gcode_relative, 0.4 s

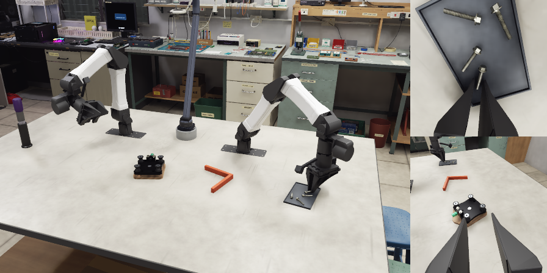R 340 -223 224, 31 89 -33, 95 -27 17, 37. L 318 618 16, 0 0 -100, -67 -74 0, 13. Camera 1578 656 777, -86 -30 -41, -33 94 -1

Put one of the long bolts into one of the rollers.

T2 G91 G1 X0.2 Y0.1 Z-1.1 A0.0 B0.0 C-0.3 S8.2
